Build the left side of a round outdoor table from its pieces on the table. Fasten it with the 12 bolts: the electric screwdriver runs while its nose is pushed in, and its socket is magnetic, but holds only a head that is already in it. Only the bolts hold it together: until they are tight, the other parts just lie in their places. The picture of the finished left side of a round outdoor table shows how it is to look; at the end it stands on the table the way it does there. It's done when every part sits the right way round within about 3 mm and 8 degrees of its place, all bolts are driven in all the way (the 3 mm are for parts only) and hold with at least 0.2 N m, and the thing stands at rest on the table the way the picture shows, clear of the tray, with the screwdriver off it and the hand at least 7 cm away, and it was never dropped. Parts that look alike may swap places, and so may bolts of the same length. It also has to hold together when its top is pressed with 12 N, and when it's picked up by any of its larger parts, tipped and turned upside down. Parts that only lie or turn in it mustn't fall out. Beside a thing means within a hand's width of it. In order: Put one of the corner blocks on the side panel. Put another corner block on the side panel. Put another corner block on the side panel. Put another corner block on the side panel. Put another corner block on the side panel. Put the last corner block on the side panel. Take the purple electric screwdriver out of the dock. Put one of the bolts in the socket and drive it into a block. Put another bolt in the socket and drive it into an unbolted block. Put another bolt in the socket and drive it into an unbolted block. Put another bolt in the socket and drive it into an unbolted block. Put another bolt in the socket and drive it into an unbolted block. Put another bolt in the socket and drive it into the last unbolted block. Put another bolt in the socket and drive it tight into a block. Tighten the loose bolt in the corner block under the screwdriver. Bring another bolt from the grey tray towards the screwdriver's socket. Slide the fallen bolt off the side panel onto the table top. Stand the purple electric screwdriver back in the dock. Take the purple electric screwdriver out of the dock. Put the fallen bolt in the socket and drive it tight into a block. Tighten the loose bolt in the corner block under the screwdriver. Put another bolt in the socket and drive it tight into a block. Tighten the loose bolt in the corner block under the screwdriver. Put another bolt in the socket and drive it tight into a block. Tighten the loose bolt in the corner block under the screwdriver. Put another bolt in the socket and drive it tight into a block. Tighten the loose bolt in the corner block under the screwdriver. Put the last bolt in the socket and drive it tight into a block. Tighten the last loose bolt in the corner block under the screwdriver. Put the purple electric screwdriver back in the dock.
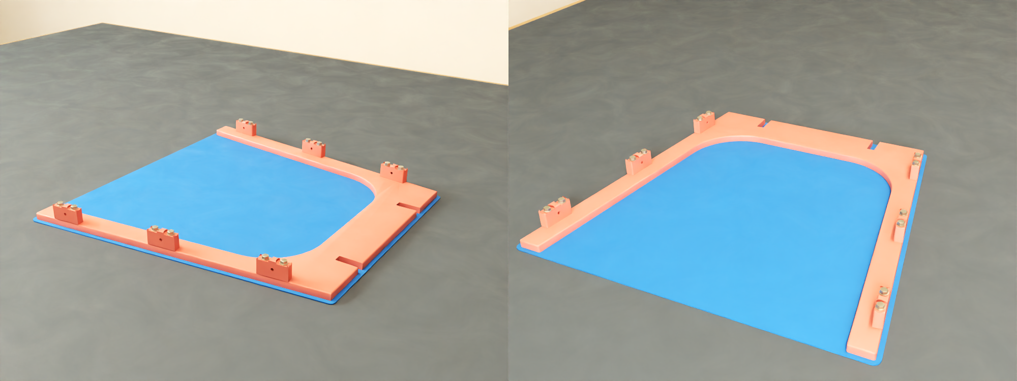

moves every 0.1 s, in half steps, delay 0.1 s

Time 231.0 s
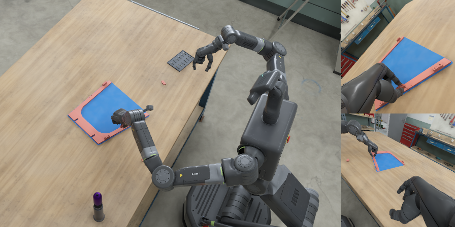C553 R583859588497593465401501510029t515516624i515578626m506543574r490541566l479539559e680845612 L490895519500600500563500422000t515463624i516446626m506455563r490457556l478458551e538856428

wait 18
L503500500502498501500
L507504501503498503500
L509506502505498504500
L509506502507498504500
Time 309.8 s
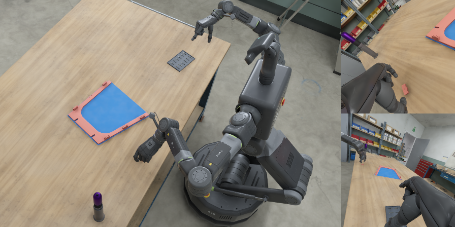C553 R586858641482586453413464466071t515487623i515603625m506544575r490540566l479540559e685856663 L518899477500600500581500559036t516487613i515417617m506456574r490460566l478461560e571842420

L504514501t500496496i501503493
Lt500497499i500503499
L502502501i500501500
L502500501t500498499i500504499m500500499r500500499l500500499
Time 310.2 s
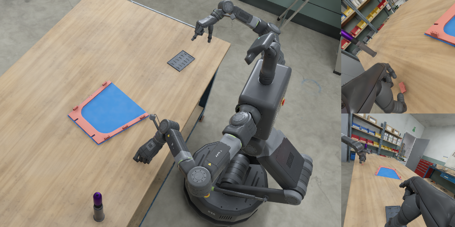C553 R586858641482586453413464466071t515487623i515603625m506544575r490540566l479540559e685856663 L518902478500600500581500559027t517481606i516423608m506456574r490460566l478461560e571843420

Lt500495499i501506498m500500497r500500497l501500497
Lt500494499i501507498
L501498498t500495499m500500497r500500497
Lt500503501i499497502m500500503r500500502l500500502
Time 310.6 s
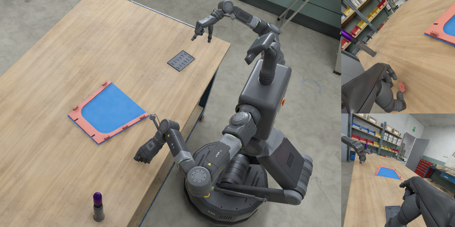C553 R586858641482586453413464466071t515487623i515603625m506544575r490540566l479540559e685856663 L518902478500600500581500559018t516476606i517430606m506456571r490460563l479461557e571843421

Lm500500503r500500502l500500502
hold
Li500499500r500500502l500500501
hold
L500502500r500500501
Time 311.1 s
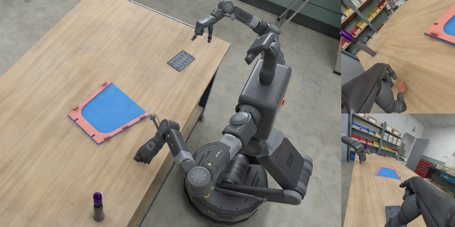C553 R586858641482586453413464466071t515487623i515603624m506544575r490540566l479540559e685856663 L518902478500600500581500559023t516480607i516427608m506456574r490460566l479461559e571843420

L500508500
L501512498
L501510498
L503510500
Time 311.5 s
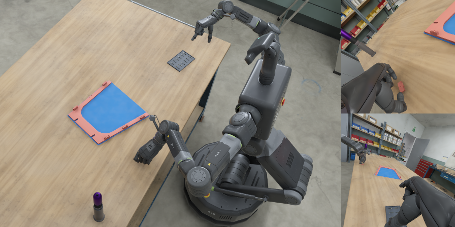C553 R586858641482586453413464466071t515487623i515603624m506544575r490540566l479540559e685856663 L518904478500600500581500559023t517480607i517427608m506456574r490460566l479461559e571843421

L502510501
L501510498
L501510498
L501508498
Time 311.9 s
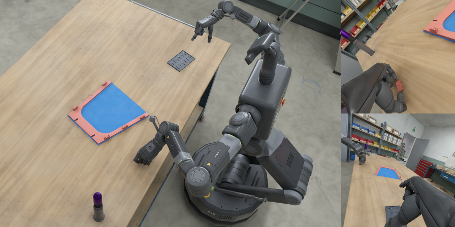C553 R586858641482586453413464466071t515487623i515603624m506544575r490540566l479540559e685856663 L518906478500600500581500559023t517480607i517427608m506456574r490460566l479461559e571844421

L502504501
hold
L502500501
L500502500
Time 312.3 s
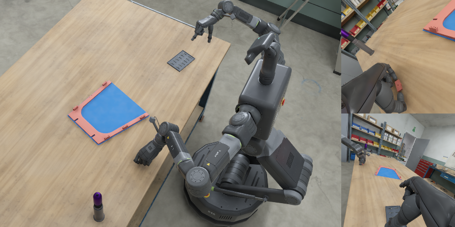C553 R586858641482586453413464466071t515487623i515604624m506544575r490540566l479540559e685856663 L518908478500600500581500559023t517480607i517427608m506456574r490460566l479461559e570844421

hold
L501502498
L501502498
hold
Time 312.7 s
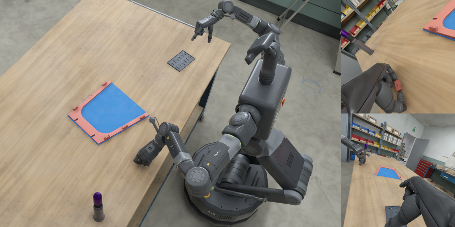C553 R586858641482586453413464466071t515487623i515604624m506544575r490540566l479540559e685856663 L518908478500600500581500559023t517480607i517427608m506456574r490460566l479461559e570844421

L501502498
hold
L502504501
L500498500
Li500499501
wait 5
Lt500498500i499501501
L503500500i500501500
Lt500496499i500504499m500500499r500500498l500500499
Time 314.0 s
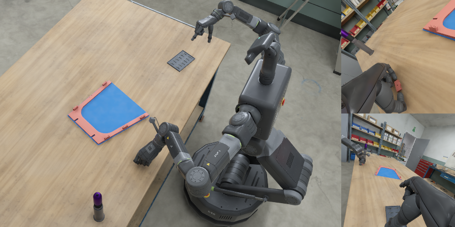C553 R586858641482586453413464466072t515487623i515604624m506544575r490540566l479540559e685856663 L518908478500600500581500559023t516480607i517427608m506456574r490460566l479461559e570844421

Lt500494498i501506498m500500497r500500497l500500497
L500500500t501494498i501506498l501500497
Lt501495499i501505499m500500497r500500497
Lt501496500m500500497r500500497l501499498
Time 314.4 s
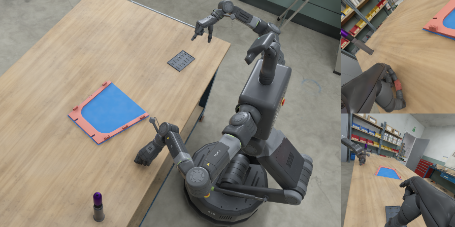C553 R586858641482586453413464466072t515487623i515604624m506544575r490540566l479540559e685856663 L518909478500600500581500559015t517474605i517432606m506456572r490460564l479461557e570845421

Li500504500m500500497l500500498
Lt500496499m500500497r500500497l500500498
Lt500495499i501505499m500500497r500500497l500500498
Lt500494498i501506498m500500497l500499498
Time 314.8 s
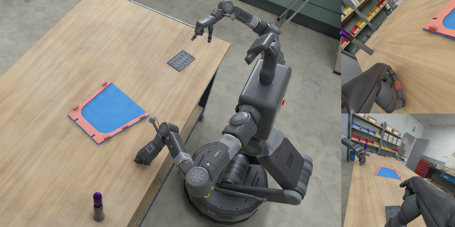C553 R586858641482586453413464466072t515487623i515604624m506544575r490540566l479540559e685856663 L518908478500600500581500559013t517473606i517433607m506456568r490460560l479460554e570845421

Lm500500497r500499497l500499498
Lm500500497l500499498
Lm500499498
Lm500499498r499499499l500499499
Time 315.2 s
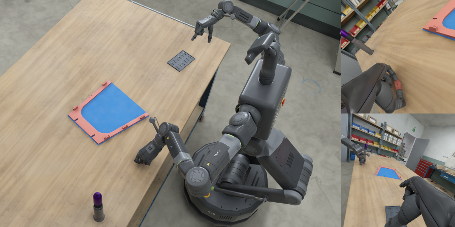C553 R586858641482586453413464466072t515487623i515604624m506544575r490540566l479540559e685856663 L518908478500600500581500559013t517473606i517433607m506456564r491459557l479459551e570845421

hold
Lr499498499
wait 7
Rt500505501i500499500
R497490495t500512502i500493501 L501490498
R493480487499498502500t500517502i500489501 L501476498
R486466476t500515501i500491500 L503454503500502500500
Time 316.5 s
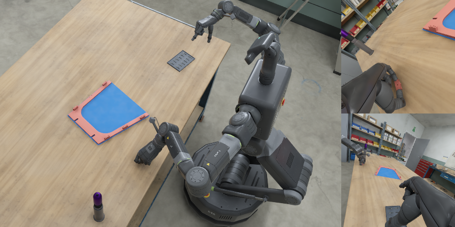C553 R585858641482586453413464466065t515492624i515600626m506544575r490540566l479540559e685856663 L518908478500600500581500559014t517473606i517433607m506455563r490457556l478458551e570844421

R482454468496496502500t500511500 L505434509503504500500
R477436455495494503500t500510500i500493499 L511418527508512499500
R473424447495494503500t500512500i500490500 L516406547515522497500
R468416441496494505500t500511500i500489500 L522404562521530496500
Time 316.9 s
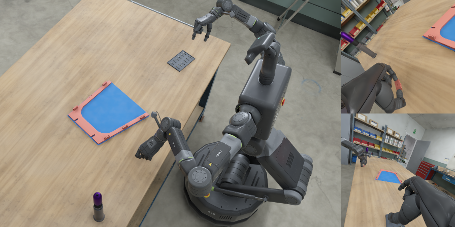C553 R582850635482585451415462464043t515508625i515589626m506544575r490540566l479540559e677857664 L519897480500600503583498556014t517473606i517433607m506455563r490457556l478458551e571842420

R468416438496494505500t500509500i500489500 L527408566524532496500
R467414437493492505500t500508500i500488500 L528412570525532495500
R468414438493492505500t500508500i500487500 L527412571525532495500
R468414438493492505500t500510500i500488500 L526410573525534495500
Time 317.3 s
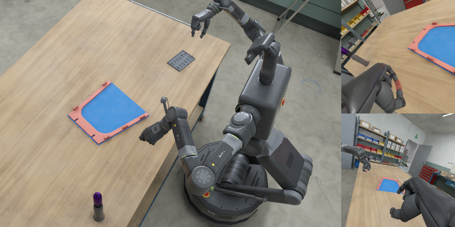C553 R575833622483583447418458462024t515520625i515575626m506544575r490540566l479540559e661855665 L524878494505598517592489537014t517473606i517433607m506455563r490457556l478458551e571838420

R470416439493494505500t501502499i501495499m500500499 L523412573525534495500
R469414436493494505500t501508498i501491498m500500498r500500498l500500499 L523412573527534496500e470494524
R469412436493494505500t501512497i502488497m500500497r500500497l500500497e426452483 L523414573527534496500
R469412436493494505500m500500497l501500497 L526412573525534495500e464494535
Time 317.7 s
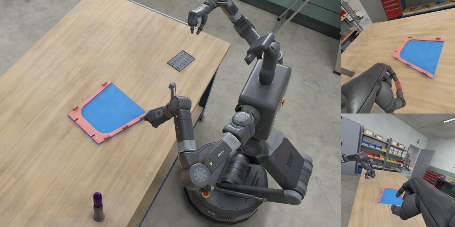C553 R569816610483580443421455459011t515528624i516564625m507544574r490540566l479540559e644848663 L529861509513594531598482512014t517473606i517433607m506455563r490457556l478458551e566838424

R472410436495494506500i501493498m500500497r500500497 L529410572525532495500
R469418436493492505500t499494502i498508502m500499500r500500499l501500500 L529414572525532495500
R467418437493492505500m500500502r500500502l500500502 L525412574527532496500
R470420442493494505500r500501503 L526410576527534496500
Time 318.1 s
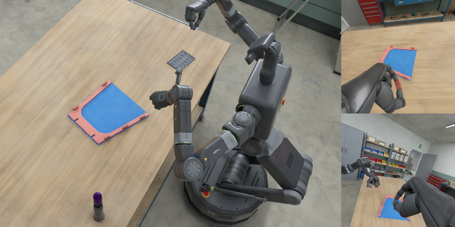C553 R562800597484578439424451457000t516538622i517554623m507544570r490540562l479540556e630837658 L535844524525587542597479487014t517473606i517433607m506455563r490457556l478458551e558837432

R476430450496496505500m500500502r500500502 L526410573525534497500
R483442463496496505500m500500502r500500502l500500502 L527408571524534496500
R487456474 L526410573524532496500
R493470484497498503500 L526412576525532495500
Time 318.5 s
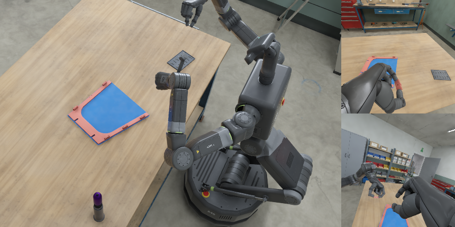C553 R557787588485576436427448456007t515531624i515563625m507544573r490540565l479540558e619827651 L539828537536580548591480464014t517473606i517433607m506455563r490457556l478458551e549835445

R496482489 L525412574527532496500
R499488494 L527414574527534496500
R501492496 L528414577527534496500
L528412580525532495500e480472587
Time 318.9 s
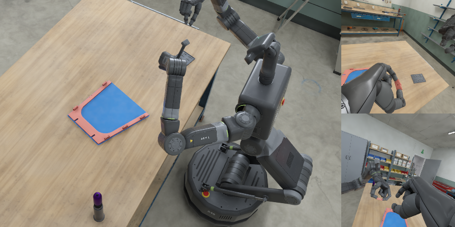C553 R555781584485575435428446455008t515531624i515563625m507544574r490540566l479540560e617824648 L545809553552569551578486439013t517473606i517433607m506455563r490457556l478458551e542832461

R503496500 L526410578524532496500
L526416573524530496500
L523426563521526496500
L518440548518520497500
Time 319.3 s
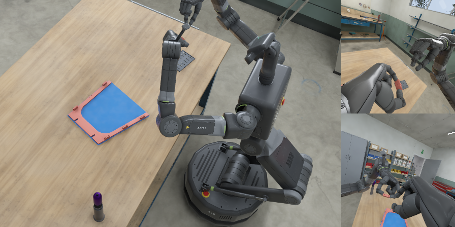C553 R555781584484575435428446456008t515531624i515563625m507544574r490540566l479540560e617824648 L549793567563560549564494423013t517473606i517433607m506455563r490457556l478458551e539826479

L513454534513514497500
L509470520508510499500
L508480512506506499500
L505488507
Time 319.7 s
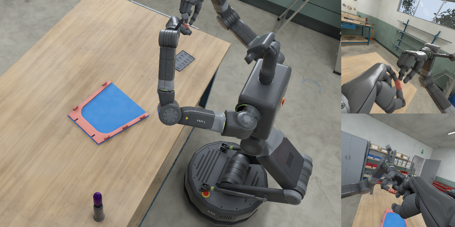C553 R555781584484575435428446456008t515531624i515563625m507544574r490540566l479540560e617824648 L553782576571554545552502415013t517473606i517433607m506455563r490457556l478458551e539822489

hold
L502496501503500500500i501506498
hold
hold
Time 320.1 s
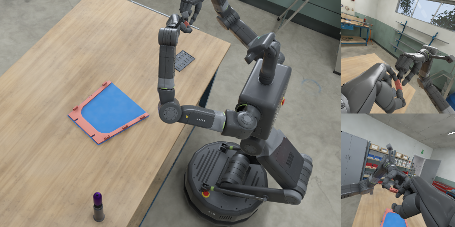C553 R555781584484574435428446456007t515531624i515562625m507544574r490540566l479540560e617824648 L553780577572553545551503414013t517473606i517433607m506455563r490457556l478458551e539822491

Ri500501501
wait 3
Lt499494498
hold
B501503500
